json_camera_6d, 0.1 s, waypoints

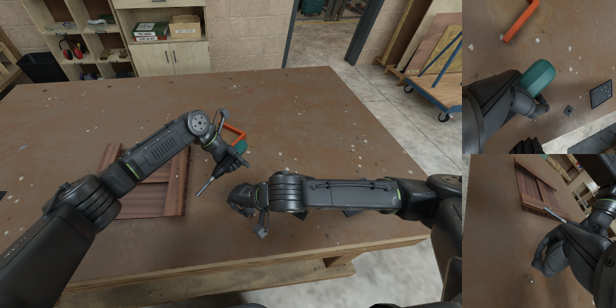R 24 158 573, 1 66 75, -80 -45 40, 0, tips 15 35 90, 16 44 90, 5 37 56, -9 35 50, -18 34 46. L 45 37 626, 80 60 -10, 4 -21 -98, 0, tips 14 -25 105, 17 -31 98, 5 -36 69, -8 -32 67, -20 -31 65. Base. Camera 593, 0 -65 -76
{"right": {"position": [0.024, 0.158, 0.573], "rotation": [-0.606, 0.601, -0.521, -0.796, -0.453, 0.402], "gripper": 0.000, "thumb": [0.015, 0.035, 0.090], "index": [0.016, 0.044, 0.090], "middle": [0.005, 0.037, 0.056], "ring": [-0.009, 0.035, 0.050], "little": [-0.018, 0.034, 0.046]}, "left": {"position": [0.045, 0.037, 0.626], "rotation": [0.602, -0.775, 0.191, 0.037, -0.212, -0.977], "gripper": 0.000, "thumb": [0.014, -0.025, 0.105], "index": [0.017, -0.031, 0.098], "middle": [0.005, -0.036, 0.069], "ring": [-0.008, -0.032, 0.067], "little": [-0.020, -0.031, 0.065]}, "base": [0.000, 0.000, 0.000]}

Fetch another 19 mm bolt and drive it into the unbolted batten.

{"right": {"position": [0.055, 0.161, 0.572], "rotation": [-0.586, 0.612, -0.530, -0.810, -0.442, 0.386], "gripper": 0.000, "thumb": [0.015, 0.036, 0.089], "index": [0.016, 0.043, 0.090], "middle": [0.005, 0.037, 0.057], "ring": [-0.009, 0.035, 0.049], "little": [-0.018, 0.034, 0.046]}, "left": {"position": [0.040, 0.030, 0.624], "rotation": [0.597, -0.786, 0.162, 0.032, -0.179, -0.983], "gripper": 0.000, "thumb": [0.017, -0.046, 0.099], "index": [0.019, -0.016, 0.088], "middle": [0.005, -0.037, 0.062], "ring": [-0.009, -0.034, 0.055], "little": [-0.018, -0.033, 0.050]}, "base": [0.000, 0.000, 0.000]}
